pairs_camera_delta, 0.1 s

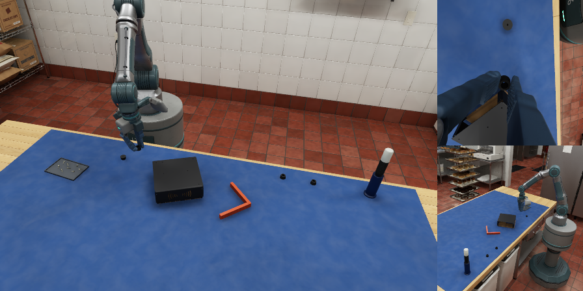R -322 -2 1278, 4 74 67, 68 -51 53, 18. Base. Camera 884, 3 -81 -59

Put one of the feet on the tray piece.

position x=+44 y=+25 z=-15 rotation rx=-0.1 ry=+0.2 rz=-0.5 grip=-4 | base forward=+0 left=+0 turn_left=+0.0
